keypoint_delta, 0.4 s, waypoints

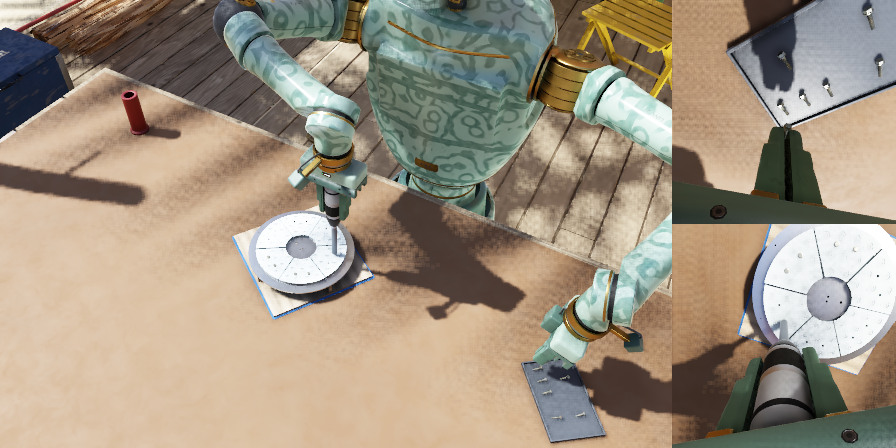R -4 803 752, 0 100 -1, -87 1 50, 33. L 361 923 513, -23 97 8, -54 -6 -84, 2. Base. Camera 976, 0 75 66, 100 0 0

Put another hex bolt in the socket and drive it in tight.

R500505500491500505508500495 L491499514467487512482493510
